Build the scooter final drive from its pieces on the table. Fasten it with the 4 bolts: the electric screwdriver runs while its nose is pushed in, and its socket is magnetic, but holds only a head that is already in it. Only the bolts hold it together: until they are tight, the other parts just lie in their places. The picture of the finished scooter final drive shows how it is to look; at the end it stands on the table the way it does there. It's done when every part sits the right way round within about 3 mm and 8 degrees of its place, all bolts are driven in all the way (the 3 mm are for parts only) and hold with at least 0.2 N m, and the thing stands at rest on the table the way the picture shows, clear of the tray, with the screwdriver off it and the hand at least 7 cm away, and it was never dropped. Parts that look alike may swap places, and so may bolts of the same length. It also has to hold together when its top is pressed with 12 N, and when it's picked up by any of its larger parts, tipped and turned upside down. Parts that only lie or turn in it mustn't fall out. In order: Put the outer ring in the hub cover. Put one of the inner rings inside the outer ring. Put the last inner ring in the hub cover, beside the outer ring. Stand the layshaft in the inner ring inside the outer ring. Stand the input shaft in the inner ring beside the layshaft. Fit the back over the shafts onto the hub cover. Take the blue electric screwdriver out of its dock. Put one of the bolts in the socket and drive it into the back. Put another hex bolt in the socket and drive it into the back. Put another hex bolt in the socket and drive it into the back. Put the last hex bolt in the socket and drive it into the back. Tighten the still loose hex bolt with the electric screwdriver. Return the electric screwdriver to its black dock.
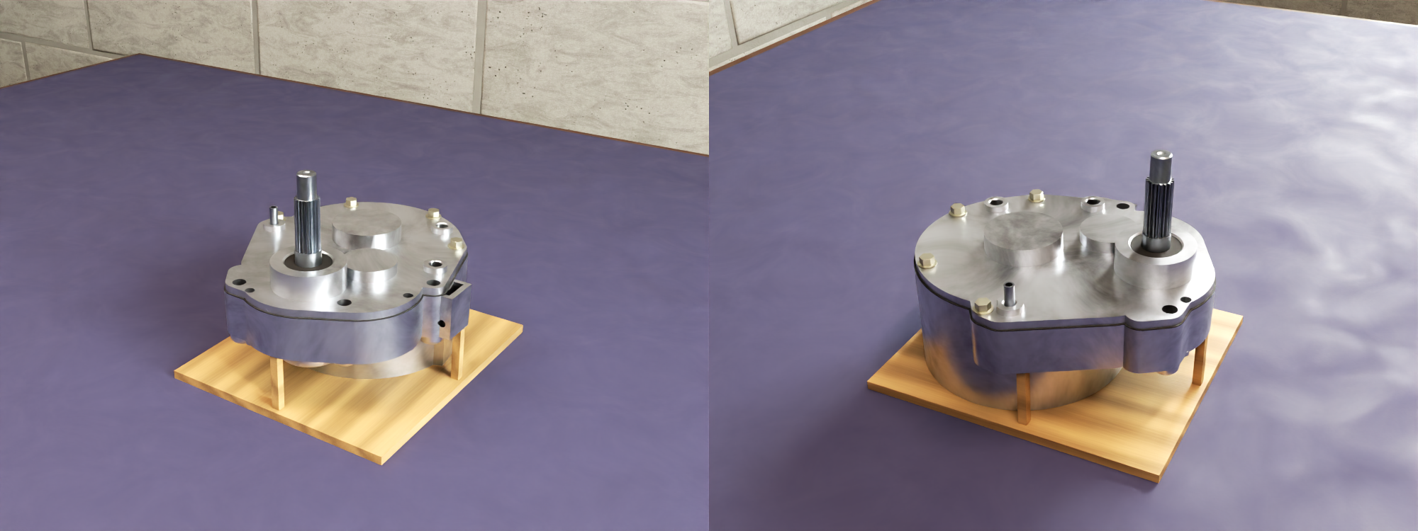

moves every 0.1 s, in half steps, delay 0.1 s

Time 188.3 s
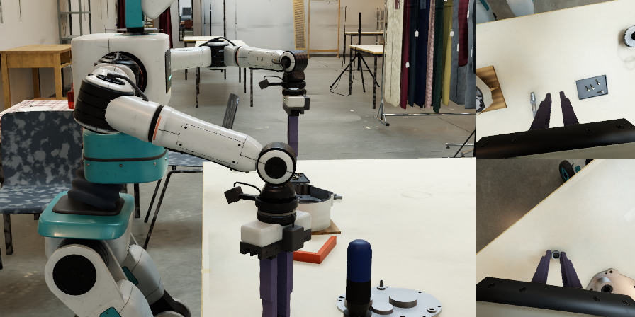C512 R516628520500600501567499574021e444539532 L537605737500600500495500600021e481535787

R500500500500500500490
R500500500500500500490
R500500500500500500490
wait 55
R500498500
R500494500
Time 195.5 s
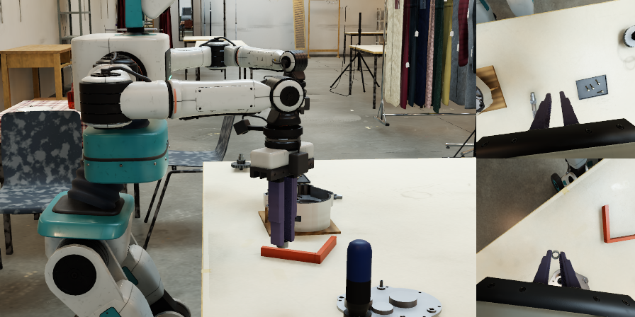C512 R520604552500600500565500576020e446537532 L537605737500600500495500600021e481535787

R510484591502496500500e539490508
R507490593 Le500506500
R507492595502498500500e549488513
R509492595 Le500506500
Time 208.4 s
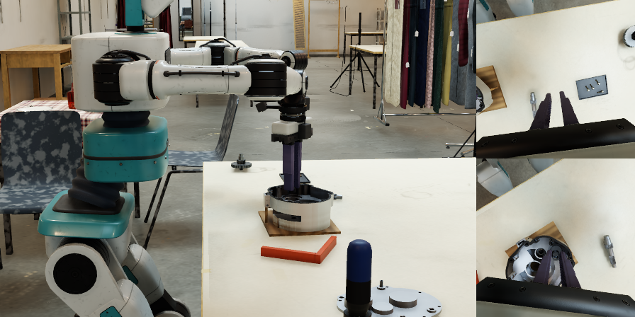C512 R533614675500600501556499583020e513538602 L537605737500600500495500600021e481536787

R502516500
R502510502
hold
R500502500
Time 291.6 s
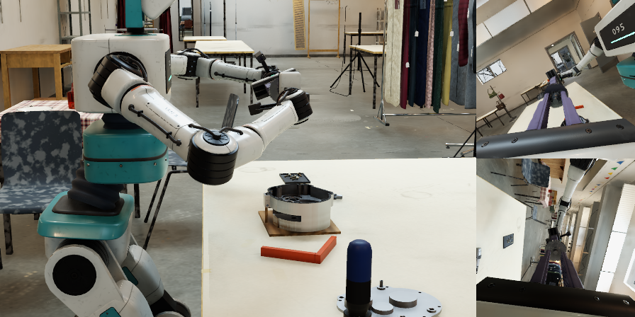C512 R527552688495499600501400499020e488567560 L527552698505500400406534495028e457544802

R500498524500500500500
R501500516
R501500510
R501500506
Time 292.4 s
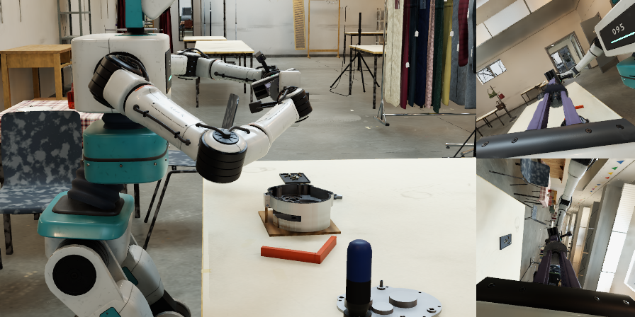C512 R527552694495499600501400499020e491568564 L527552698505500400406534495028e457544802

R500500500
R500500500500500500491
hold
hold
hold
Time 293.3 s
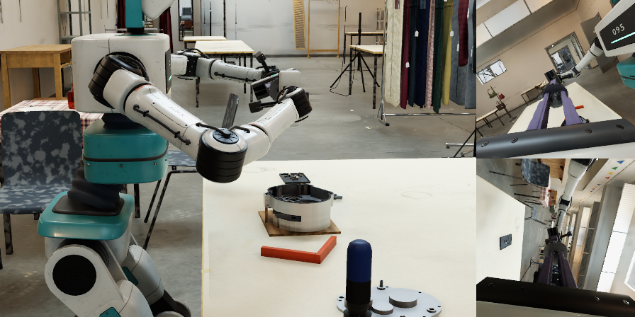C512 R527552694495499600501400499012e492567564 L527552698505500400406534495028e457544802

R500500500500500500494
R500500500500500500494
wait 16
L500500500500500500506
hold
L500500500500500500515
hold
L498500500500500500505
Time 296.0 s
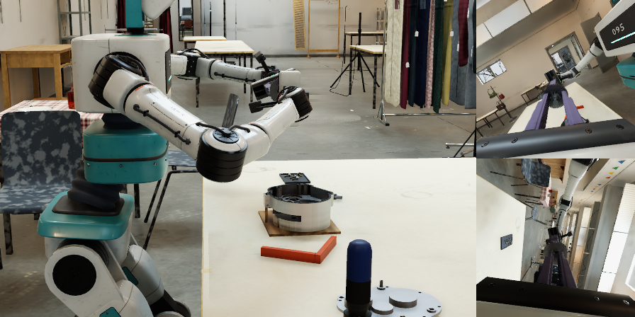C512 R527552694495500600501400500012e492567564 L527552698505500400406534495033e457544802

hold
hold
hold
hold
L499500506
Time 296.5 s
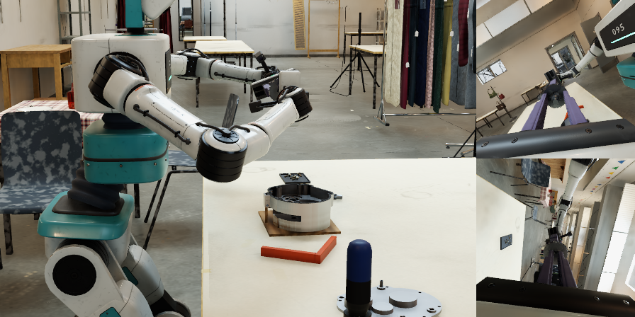C512 R527552694495500600501400500012e492567564 L527552698505500400406534495040e457544802

L497498514
L498498526
L499500536
L496500542
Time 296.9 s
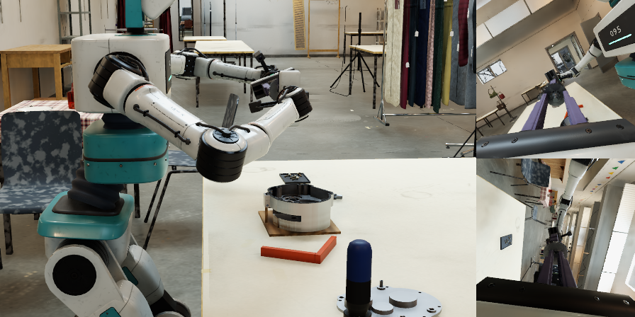C512 R527552694495500600501400500012e492567564 L527552704505500400406534495040e455544803

L494498542
L497498532
L500498520
L501500510
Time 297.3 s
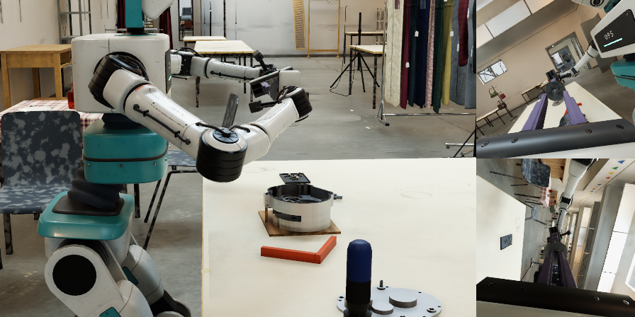C512 R527552694495500600501400500012e492567564 L526551710505500400406534495040e452543804

L500500502
hold
hold
hold
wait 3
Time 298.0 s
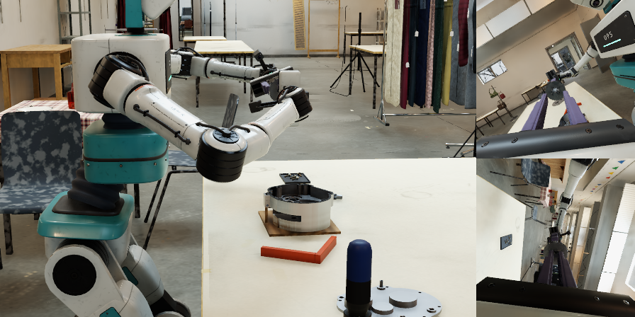C512 R527552694495500600501400500012e492567564 L526551711505500400406534495040e452543804

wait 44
R500500498500500500500 L498502504
R501502494498502502500 L495502510
R501506490491506505500 L490504521
R503508486485508507500 L483508531
R503514484481510510500 L480514542
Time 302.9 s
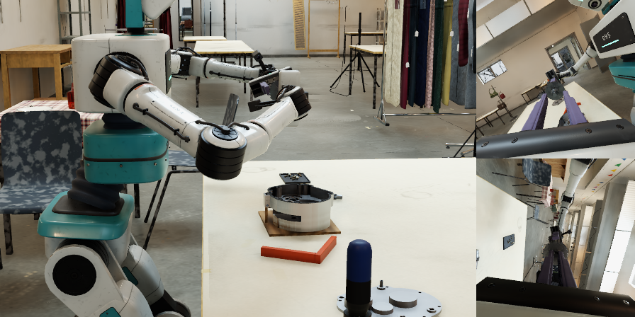C512 R527553692498505600504400505012e491562561 L524552714505500400406534495040e449543805

R504520480477514512500 L477520548
R502524480475516514500 L478520544
R502526480473514514500 L478516538
R504528482473514514500 L483512527
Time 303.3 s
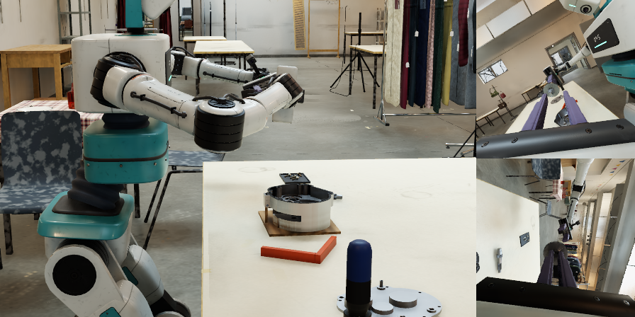C512 R528558688507523597515404522012e491546555 L520556724505499400406534495040e443542806

R506530482472516516500 L491508515
R506530482472516516500 L495504508
R504528482473516514500e503430508
R504528482475516514500
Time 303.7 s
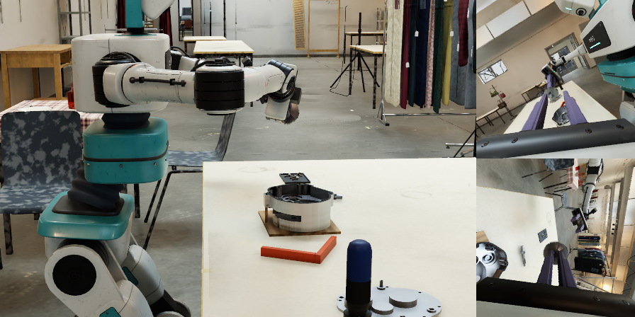C512 R529564685513543590527412538012e492534555 L518558727505499400406534495040e441542806

R504530482475516514500
R504530482472516516500
R502528482472516516500e510450527
R502530482473516514500
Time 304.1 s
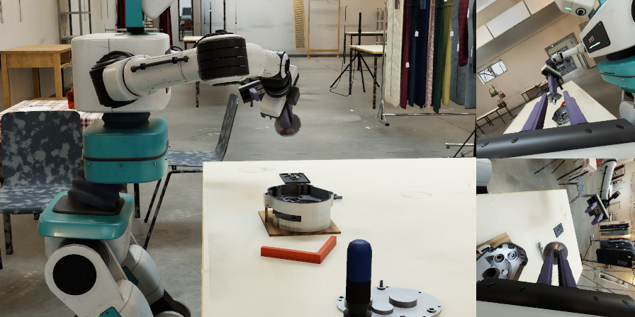C512 R530571681517562576541425551012e493522559 L518558727505500400406534495040e441542806

R500530480473516514500
R498530482473516514500
R498528482473514514500
R500528480473514514500
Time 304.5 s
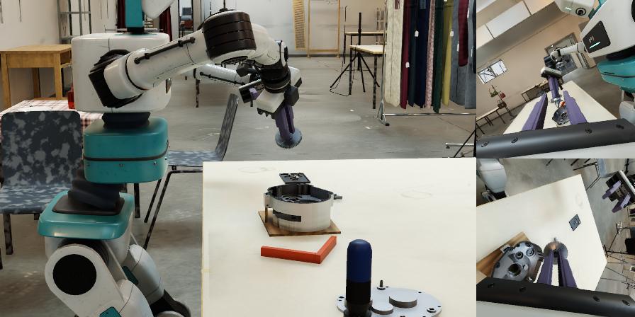C512 R530579677518581556557445561012e497511569 L518558727505500400406534495040e441542806

R500526480475516514500
R500528480473516514500
R498528480473516514500
R500528480473516514500e513480551
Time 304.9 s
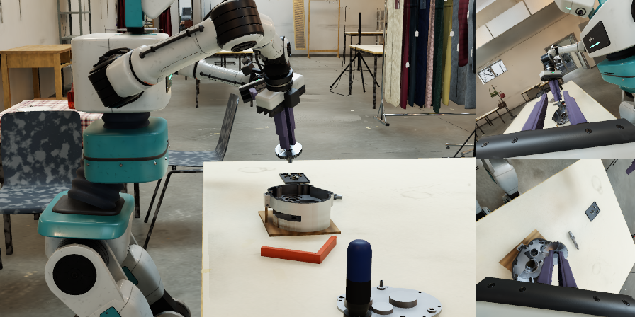C512 R530586673513592536570466563012e501507580 L518558727505500400406534495040e441542806

R500528480473516512500
R498526480473516512500
R496522480475514512500
R496520484479512512500
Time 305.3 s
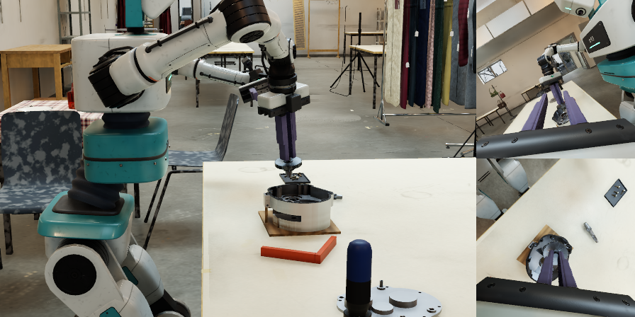C512 R530592668507599514580486559012e504504591 L518558727505500400406534495040e441542806

R497516488481510510500
R499512490485508507500
R499506492492506503500
hold
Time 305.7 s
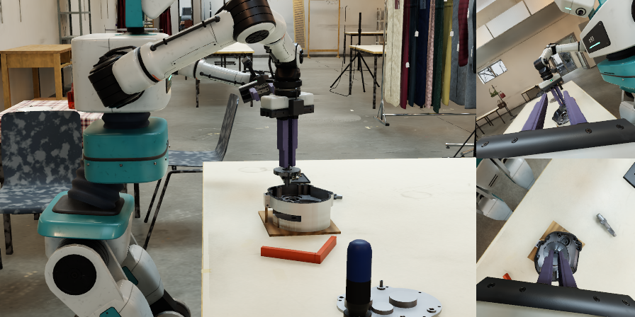C512 R529596666501600502584499555012e505505597 L518558727505500400406534495040e441542806

R500498498
R500498500
hold
hold
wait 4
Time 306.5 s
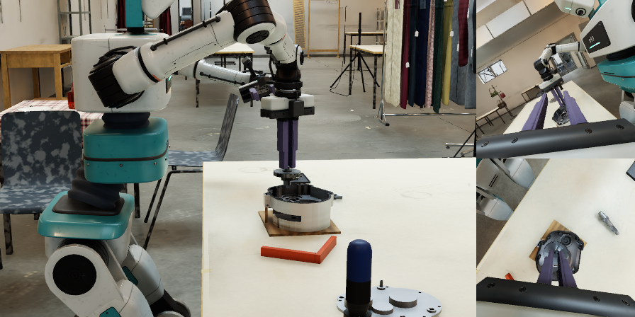C512 R529596665500600501584499554012e506505597 L518558727505500400406534495040e441542806

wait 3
R500498500500516500500
R500498500500538500500
R500498500500562500500e493480511
R500498500500582500500
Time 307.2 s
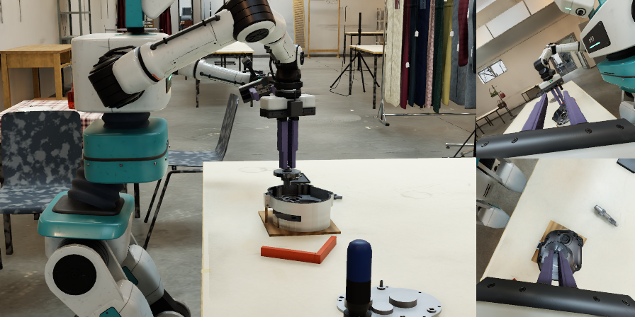C512 R529596665500600500593500536012e505505598 L518558727505500400406534495040e441542806

R500496500500592498500
R500498500498596498500
R500498500498596500500e486474519
R502498502500596500500
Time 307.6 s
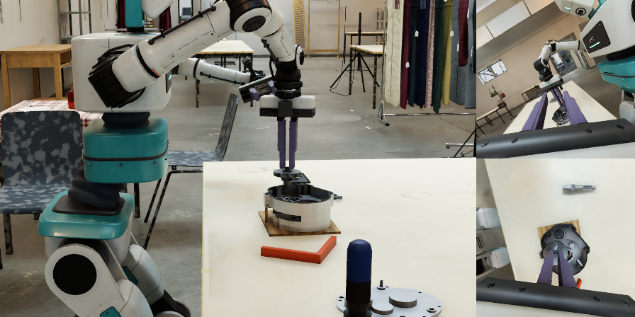C512 R529596665500600499591499458012e503498602 L518558727505500400406534495040e441542806

R500496500500596498500
R498496500500596498500
R498498500500596498500
R500498500500594498500e493486513
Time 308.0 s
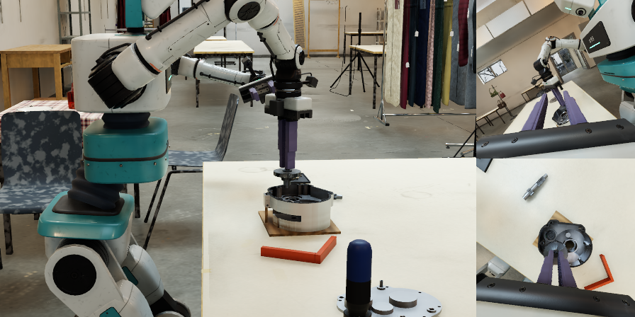C512 R529596664501600499540499408012e500493606 L518558727505500400406534495040e441542806

R502498500500594500500e500500502
R502498500500596500500e500500502
R500498500500596500500e500500500
R498496500498596498500e498498500
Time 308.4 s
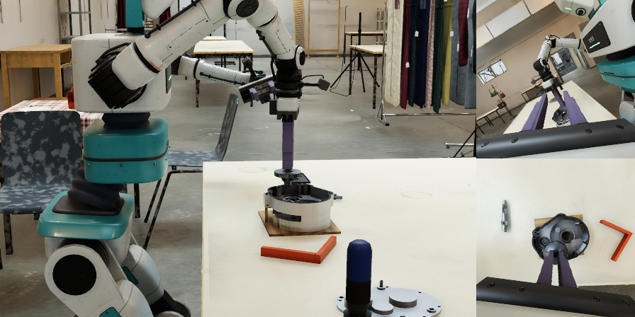C512 R529596664500600499477499403012e499493606 L518558727505500400406534495040e441542806

R498498500498596498500e498498502
R498498500500594500500e500500498
R500498500500580500500e500500498
R500498498500558500500
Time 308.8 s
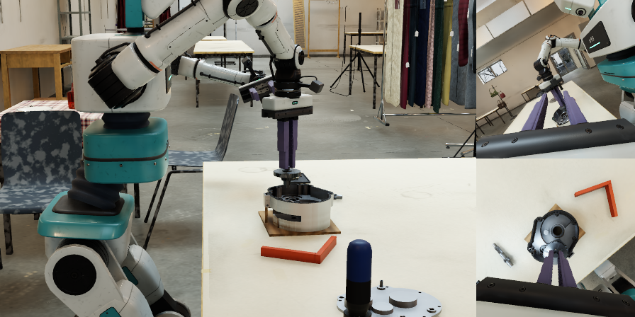C512 R528596664499600499419499441012e499493606 L518557727505500400406534495040e441542806

R500498500500534500500
hold
hold
hold
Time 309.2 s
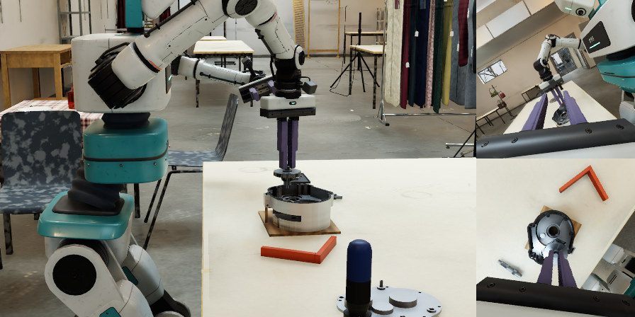C512 R528596664499600499409499459012e499492607 L518558727505500400406534495040e441542806

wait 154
R498502500500502500500
R496510500500504500500
R496520502500504500500
R498528500498506500500
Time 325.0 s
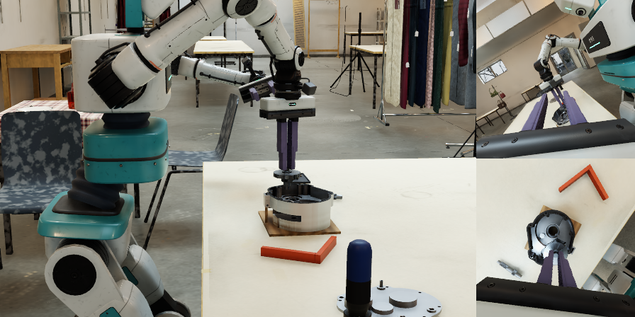C512 R528597664499600499408499461012e499493607 L518558727505500400406534495040e441542806

R498530500
R500526502500502498500
R498518500
R500512498
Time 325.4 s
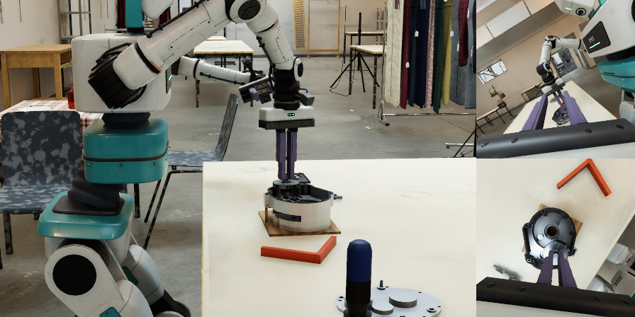C512 R528604665500600498407499463012e501495610 L518558727505500400406534495040e441542806

R500508498
R500504500e507510495
R502500500
R504500500e507512491
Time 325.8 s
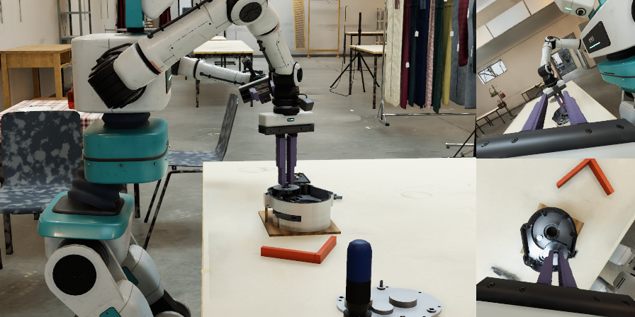C512 R528607664500600498407499463012e502497609 L518558727505500400406534495040e441542806

hold
hold
R500498500
R500500500
